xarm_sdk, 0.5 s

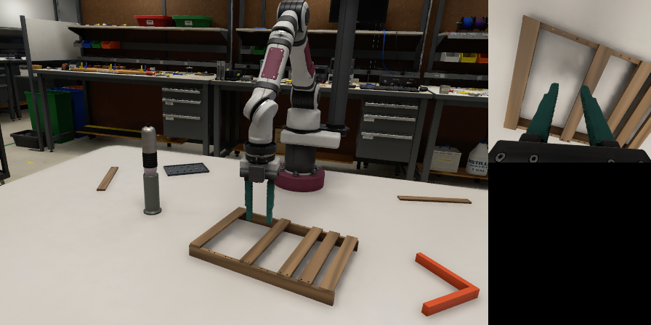R 411 -31 64, -3 3 -100, -4 100 3, 34. Camera 1126 136 428, -91 -27 -31, -29 96 3
arm.set_servo_cartesian([411.4, -31.1, 63.7, 178.4, -1.5, -177.6])
arm.set_gripper_position(363)

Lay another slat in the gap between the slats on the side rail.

arm.set_servo_cartesian([357.4, -140.0, 62.2, 179.7, -2.9, -165.9])
